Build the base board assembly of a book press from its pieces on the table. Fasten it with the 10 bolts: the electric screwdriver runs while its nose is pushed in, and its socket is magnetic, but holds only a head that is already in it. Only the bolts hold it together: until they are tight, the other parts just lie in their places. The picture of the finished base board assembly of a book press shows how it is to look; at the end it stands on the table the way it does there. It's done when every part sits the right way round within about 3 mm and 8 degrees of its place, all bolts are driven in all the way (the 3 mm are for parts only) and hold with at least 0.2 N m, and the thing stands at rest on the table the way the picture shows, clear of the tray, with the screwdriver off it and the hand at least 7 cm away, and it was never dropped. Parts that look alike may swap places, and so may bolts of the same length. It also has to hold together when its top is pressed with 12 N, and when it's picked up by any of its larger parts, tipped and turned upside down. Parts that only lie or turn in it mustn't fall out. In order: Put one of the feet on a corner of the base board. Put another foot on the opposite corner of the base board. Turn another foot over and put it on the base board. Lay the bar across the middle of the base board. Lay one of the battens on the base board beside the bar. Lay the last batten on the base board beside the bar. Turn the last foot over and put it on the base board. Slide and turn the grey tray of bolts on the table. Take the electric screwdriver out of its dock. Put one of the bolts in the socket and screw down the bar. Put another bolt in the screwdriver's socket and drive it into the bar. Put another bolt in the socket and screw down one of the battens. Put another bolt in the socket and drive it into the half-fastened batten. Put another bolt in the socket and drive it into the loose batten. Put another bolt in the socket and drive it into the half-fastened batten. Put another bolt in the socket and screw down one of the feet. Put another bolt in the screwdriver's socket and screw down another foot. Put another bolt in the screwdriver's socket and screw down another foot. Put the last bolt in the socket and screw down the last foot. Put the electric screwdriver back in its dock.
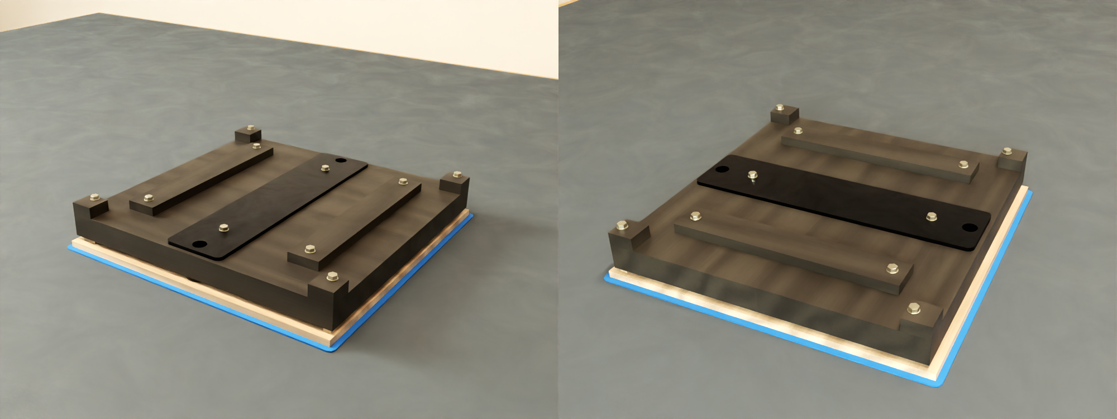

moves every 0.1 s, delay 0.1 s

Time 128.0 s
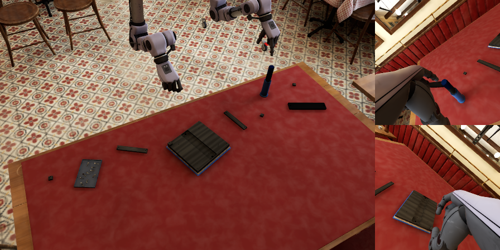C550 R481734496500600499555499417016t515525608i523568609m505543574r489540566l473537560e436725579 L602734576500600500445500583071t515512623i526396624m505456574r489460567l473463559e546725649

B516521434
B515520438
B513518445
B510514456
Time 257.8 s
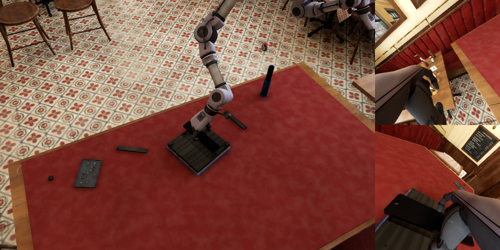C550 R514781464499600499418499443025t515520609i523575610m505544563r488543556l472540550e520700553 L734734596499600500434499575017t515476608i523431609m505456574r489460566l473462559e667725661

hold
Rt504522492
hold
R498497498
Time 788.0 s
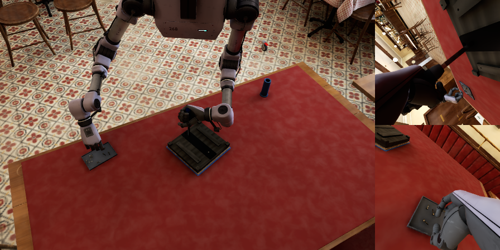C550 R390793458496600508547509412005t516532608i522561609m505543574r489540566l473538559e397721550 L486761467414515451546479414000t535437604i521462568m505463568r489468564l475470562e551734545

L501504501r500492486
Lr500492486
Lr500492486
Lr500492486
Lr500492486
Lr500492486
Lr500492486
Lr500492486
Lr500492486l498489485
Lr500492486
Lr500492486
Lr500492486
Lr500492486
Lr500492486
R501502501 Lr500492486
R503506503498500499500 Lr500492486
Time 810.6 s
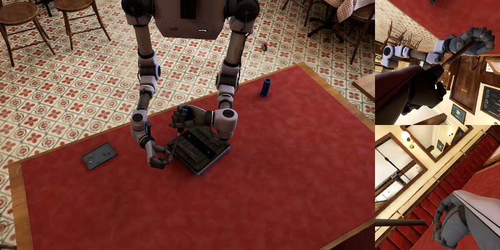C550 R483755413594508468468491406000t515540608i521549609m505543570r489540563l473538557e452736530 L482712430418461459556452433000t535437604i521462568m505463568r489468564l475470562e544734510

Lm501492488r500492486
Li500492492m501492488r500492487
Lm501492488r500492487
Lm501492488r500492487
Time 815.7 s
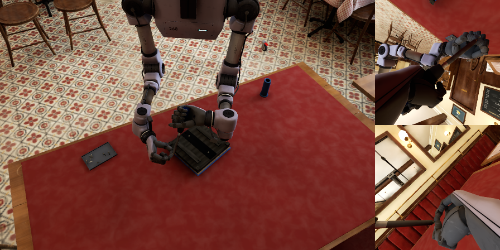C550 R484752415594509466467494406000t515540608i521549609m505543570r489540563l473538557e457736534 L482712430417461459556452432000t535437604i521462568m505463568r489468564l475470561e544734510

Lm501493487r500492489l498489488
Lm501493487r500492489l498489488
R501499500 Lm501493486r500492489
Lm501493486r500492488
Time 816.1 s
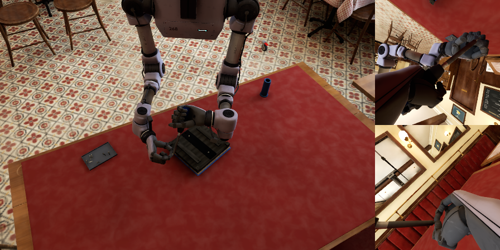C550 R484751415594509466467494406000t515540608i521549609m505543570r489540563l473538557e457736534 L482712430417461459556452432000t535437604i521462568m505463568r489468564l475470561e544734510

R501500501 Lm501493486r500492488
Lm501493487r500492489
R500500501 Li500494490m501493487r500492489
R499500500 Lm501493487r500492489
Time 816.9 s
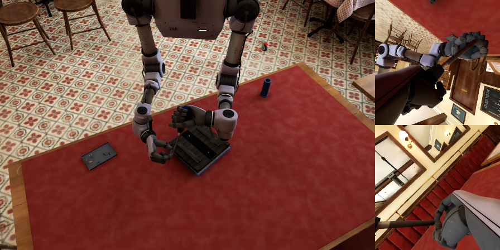C550 R484751416594509466467494406000t515540608i521549610m505543570r489540563l473538557e457736535 L482712430418461459556452432000t535437604i521462568m505463568r489468564l475470561e544734510

R501500500 Lm501493487r500492489l498489488
R500499500 Lm501493487r500492488l498489488
Lm501493486r500492488
Lm501493486r500492489
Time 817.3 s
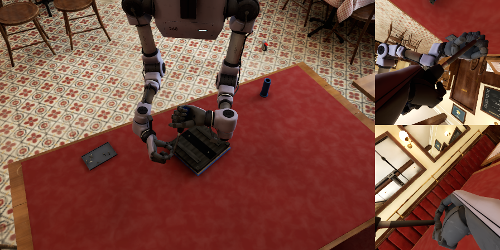C550 R484751416594509466467494406000t515540608i521549610m505543570r489540563l473538557e458736535 L482712430418460459556452432000t535437604i521462568m505463568r489468564l475470561e544734510

R500500500 Lm501493486r500492489
Lm501493487r500492489
Lm501493487r500492489
Lm501493487r500492489
Lm501493486r500492489
Lm501493486r500492488
Lm501493487r500492488
Lm501493487r500492489
Li500494489m501493487r500492489
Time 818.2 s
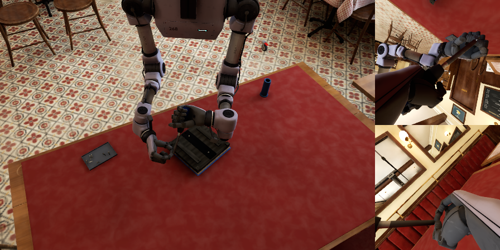C550 R484751416594509466467494406000t515540608i521549610m505543570r489540563l473538557e458736535 L482712430418461459556452432000t535437604i521462568m505463568r489468564l475470561e544734510

Li500494489m501493486r500492489
Li500494489m501493486r500492489
Lm501493487r500492489
Lm501493487r500492489
Lm501493487r500492489
Lm501493486r500492489l498489487
Lm501493486r500492489l498489487
Lm501493487r500492489
Lm501493487r500492489l498489488
Lm501493487r500492489l498489488
Lm501493487r500492489l498489488
Lm501493487r500492488l498489488
Lm501493486r500492488l498489488
Lm501493486r500492489
Lm501493487r500492489
Lm501493487r500492489
Lm501493487r500492489
Lm501493486r500492489
Lm501493486r500492489
Lm501493487r500492489l498489487
Lm501493487r500492489l498489487
Lm501493487r500492489l498489487
Lm501493487r500492489l498489488
Lm501493487r500492489l498489488
Lm501493487r500492489l498489488
Lm501493486r500492489l498489488
Lm501493486r500492489l498489488
Lm501493487r500492489l498489488
Lm501493487r500492489l498489488
Lm501493487r500492489l498489488
Lm501493486r500492489
Lm501493486r500492489
Lm501493487r500492489
Lm501493487r500492489l498489487
Lm501493487r500492489l498489487
Lm501493487r500492489l498489487
Lm501493487r500492489l498489488
Li500494490m501493487r500492489l498489488
Lm501493486r500492489l498489488
Lm501493486r500492489l498489488
Lm501493487r500492489l498489488
Lm501493487r500492489l498489488
Lm501493487r500492489l498489488
Lm501493486r500492489l498489488
Lm501493486r500492489l498489488
Lm501493487r500492489l498489488
Lm501493487r500492489
Lm501493487r500492489
Lm501493486r500492489l498489487
Rt501503499i500497498 Li500494489m501493486r500492488l498489487
Rt500501500i500499500 Li500494489m501493487r500492489l498489487
Rt500499500i500501500 Li500494489m501493487r500492489l498489488
Lm501493487r500492489l498489488
Rt500498500i500501500 Lm501493487r500492489l498489488
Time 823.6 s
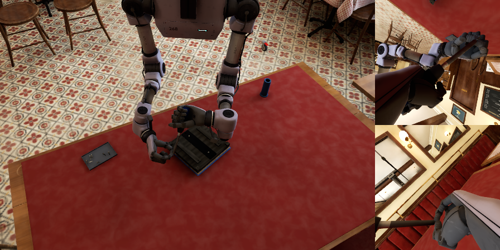C550 R484751416594509466467494406000t515540608i521549610m505543570r489540563l473538557e458736535 L482712430418461459556452432000t535437604i521462568m505463568r489468564l475470561e544734510

Rt500498500i500501500 Lm501493487r500492489l498489488
Rt500496500i500504500 Lm501493487r500492489l498489488
Rt501493500i501510500m500500501r500500501l500500501 Lm501493487r500492489l498489488
Rt501493500m500500503r500500502 Lm501493487r500492489l498489488
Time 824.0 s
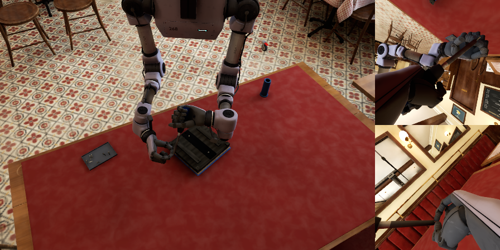C550 R484751416594509466467494406000t515537608i521552610m505543570r489540563l473538557e458736535 L482712430418461459556452432000t535437604i521462568m505463568r489468564l475470561e544734510

Rt500496500r500500502l500500502 Lm501493487r500492489l498489488
Rt500499500m500500502r500500502 Lm501493487r500492489l498489488
Rt500501500m500500501 Li500494490m501493486r500492489l498489488
R499500500 Lm501493486r500492489l498489487
R494501502 L503500499m501493487r500492489l498490487
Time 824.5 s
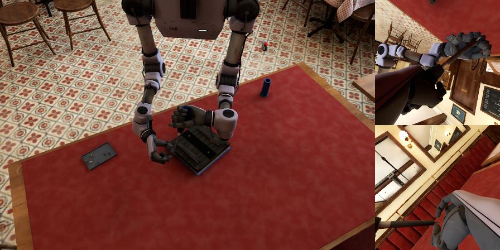C550 R484751416594509466467494406006t515531608i522561610m505543573r489540566l473538559e458736535 L482712430417461459556452432000t535437604i521462568m505463568r489468564l475470561e544734510

R487502503 L507500498m501493487r500492489
R483503503499498502500 L510502499501499499500m501493487r500492489
R479505502497495506500 L511505501502498498500m501493487r500492489l498489488
R472509503494490511500 L513509506505498498500m501493487r500492489l498489488
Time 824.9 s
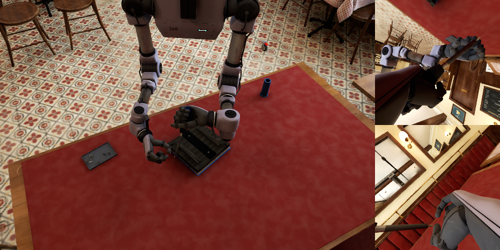C550 R480751417594510467468493406005t515532608i522561610m505543574r489540566l473538559e452736536 L485713430418461459556452432000t535437604i521462568m505463568r489468564l475470561e547734510

R464511504491485515500 L516512510507497497500m501493487r500492489l498489488
R457513505488480519500 L520516513509496496500m501493487r500492489l498489488
R454514506487478522500 L524519514511495496500m501493487r500492489l498489488
R453514507487478522500 L527520515511495496500m501493487r500492489l498489488
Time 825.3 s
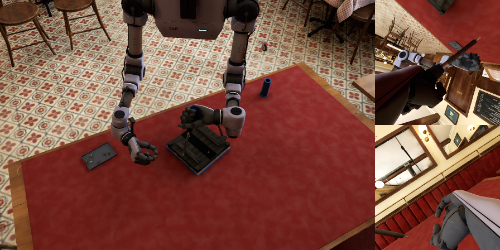C550 R467756419595525482487479403005t515532608i522561610m505543574r489540566l473538559e430735529 L491717433418468453557456431000t535437604i521462568m505463568r489468564l475470561e554736516

R454515507487478522500 L528520516511495495500m501493486r500492489l498489488
R454515507487478522500 L528521517512495495500m501493486r500492489l498489488
R454515507487478523500 L527520516512494495500m501493487r500492489l498489488
R453515508487478523500 L528521516512494495500m501493487r500492489l498489488
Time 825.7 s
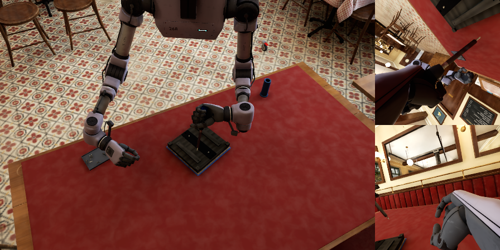C550 R444764423582557506533462414005t515532608i522561610m505543574r489540566l473538559e413728516 L504728440421484441560465428000t535437604i521462568m505463568r489468564l475470561e567736527

R454516509488477523500 L529521516512495495500m501493487r500492489l498489488
R456517509488477523500 L528520516512495495500m501493487r500492489l498489488
R456517509487478523500 L526519515512495495500m501493487r500492489l498489488
R456517509487478523500 L522518512510495496500m501493487r500492489l498489488
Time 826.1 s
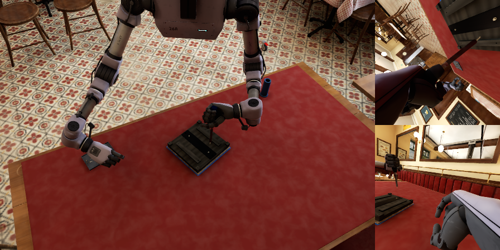C550 R422772428554583515571465439005t515532608i522561610m505543574r489540566l473538559e406720505 L516738447425501434564473428000t535437604i521462568m505463568r489468564l475470561e581732537

R456518510487478524500 L518517510508496497500m501493487r500492489l498489488
R457518509488478524500 L512515506505498498500m501493487r500492489l498489488
R459520509489479522500 L507515504503499498500m501493487r500492489l498489488
R469523507491484517500 L503515502m501493487r500492489l498489488
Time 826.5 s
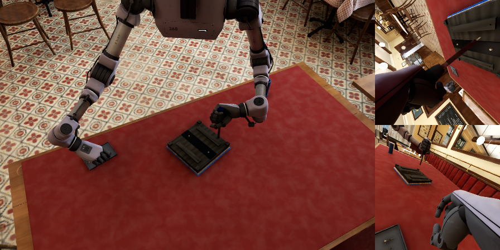C550 R402780432518598508595485471005t515532608i522561610m505543574r489540566l473538559e404716500 L524746451429513430567479428000t535437604i521462568m505463568r489468564l475470561e589728543

R480525505494490512500 L501515501m501493487r500492489l498489488
R491524502497495507500 L500513500m501493487r500492489l498489488
R498517500 L500509500m501493487r500492489l498489488
R501508499 Li500494489m501493487r500492489l498489488
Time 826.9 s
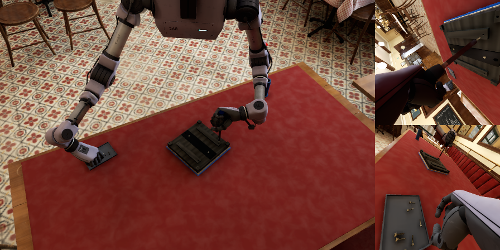C550 R391790434500600500599500489005t515532608i522561610m505543574r489540566l473538559e405715497 L525752452430514430567479429000t535437604i521462568m505463568r489468564l475470561e587729543

Li500494489m501493487r500492489l498489488
Lm501493487r500492489l498489488
Lm501493487r500492489l498489488
Lm501493487r500492489l498489488
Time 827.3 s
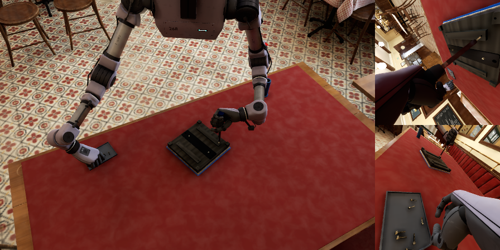C550 R391792434499600500599501489005t515532608i522561610m505543574r489540566l473538559e406715496 L525753452430514430567479429000t535437604i521462568m505463568r489468564l475470561e587729543

L500500500501500500500m501493487r500492489l498489488
Lm501493487r500492489l498489488
Li500494490m501493487r500492489l498489488
Lm501493487r500492489l498489488
Lm501493486r500492489l498489488
Lm501493486r500492489l498489488
Lm501493487r500492489l498489488
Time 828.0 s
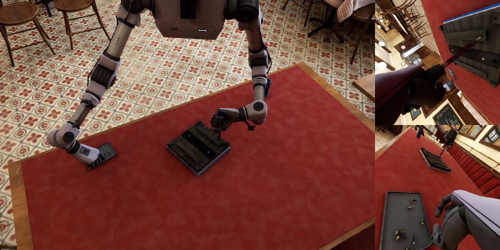C550 R391792434499600500599501489005t515532608i522561610m505543574r489540566l473538559e406715496 L525753452430514430567480428000t535437604i521462568m505463568r489468564l475470561e587729543

Lm501493487r500492489l498489488
Lm501493487r500492489l498489488
Lm501493487r500492489l498489488
Lm501493487r500492489l498489488
Lm501493487r500492489l498489488
Lm501493487r500492489l498489488
Lm501493487r500492489l498489488
Lm501493487r500492489l498489488
Lm501493487r500492489l498489488
Lm501493487r500492489l498489488
Li500494489m501493487r500492489l498489488
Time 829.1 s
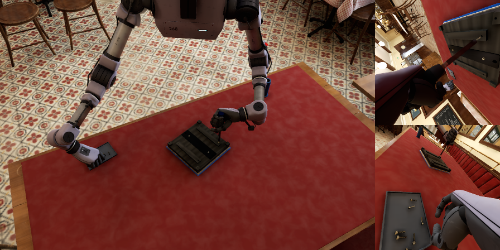C550 R391792434499600500599501489005t515532608i522561610m505543574r489540566l473538559e406715496 L525753452430514430567480428000t535437604i521462568m505463568r489468564l475470561e587729543

Li500494489m501493487r500492489l498489488
Lm501493487r500492489l498489488
Lm501493487r500492489l498489488
Lm501493487r500492489l498489488
Li500494490m501493487r500492489l498489488
Lm501493487r500492489l498489488
Lm501493487r500492489l498489488
Lm501493487r500492489l498489488
Lm501493487r500492489l498489488
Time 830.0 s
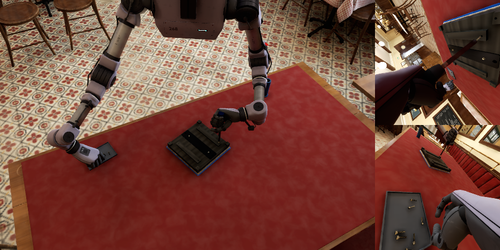C550 R391792434499600500599501489005t515532608i522561610m505543574r489540566l473538559e406715496 L525753452430514430567480428000t535437604i521462568m505463568r489468564l475470561e587729543

Lm501493487r500492489l498489488
Lm501493487r500492489l498489488
Lm501493487r500492489l498489488
Lm501493487r500492489l498489488
Lm501493487r500492489l498489488
Lm501493487r500492489l498489488
Lm501493487r500492489l498489488
Li500494489m501493487r500492489l498489488
Li500494489m501493487r500492489l498489488
Lm501493487r500492489l498489488
Li500494490m501493487r500492489l498489488
Lm501493487r500492489l498489488
Lm501493487r500492489l498489488
Lm501493487r500492489l498489488
Lm501493487r500492489l498489488
L500500500m501493487r500492489l498489488
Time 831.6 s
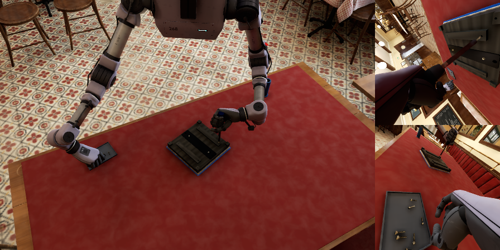C550 R391792434499600500599501489005t515532608i522561610m505543574r489540566l473538559e406715496 L525753452430514430567480428000t535437604i521462568m505463568r489468564l475470561e587729543

L500501500m501493487r500492489l498489488
L500502500m501493487r500492489l498489488
L500502500i500494489m501493487r500492489l498489488
L500502500i500494489m501493487r500492489l498489488
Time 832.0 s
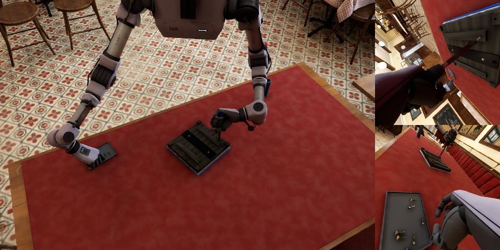C550 R391792434499600500599501489005t515532608i522561610m505543574r489540566l473538559e406715496 L525754452430514430567480428000t535437604i521462568m505463568r489468564l475470561e587729543

L500502499m501493487r500492489l498489488
L501502499i500494490m501493487r500492489l498489488
L501501500m501493487r500492489l498489488
L500501500m501493487r500492489l498489488
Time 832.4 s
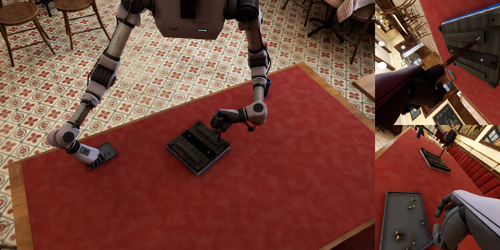C550 R391792434499600500599501489005t515532608i522561610m505543574r489540566l473538559e406715496 L525755451430514430567480428000t535437604i521462568m505463568r489468564l475470561e586729543

L500502500m501493487r500492489l498489488
L500503500m501493487r500492489l498489488
L500503500m501493487r500492489l498489488
L500503500m501493487r500492489l498489488
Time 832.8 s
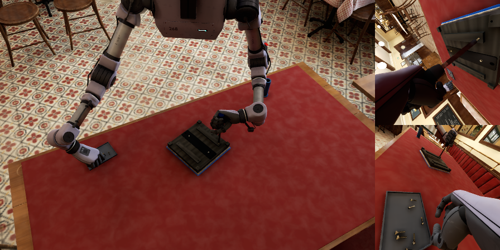C550 R391792434499600500599501489005t515532608i522561610m505543574r489540566l473538559e406715496 L525756451430514430567480428000t535437604i521462568m505463568r489468564l475470561e586730543

L500501500m501493487r500492489l498489488
Lm501493487r500492489l498489488
Lm501493487r500492489l498489488
Lm501493487r500492489l498489488
Li500494489m501493487r500492489l498489488
Li500494489m501493487r500492489l498489488
Lm501493487r500492489l498489488
L500501500i500494490m501493487r500492489l498489488
L500503500i500494490m501493487r500492489l498489488
